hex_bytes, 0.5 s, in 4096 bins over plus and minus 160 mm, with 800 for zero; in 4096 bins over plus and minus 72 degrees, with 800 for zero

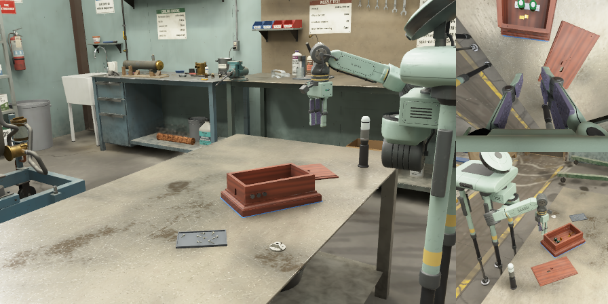R 330 338 1603, 1 100 0, -48 0 88, 34. Base. Camera 1359, -1 27 96, 100 3 0

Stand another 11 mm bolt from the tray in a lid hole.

DA8719914800801574BEA800800800
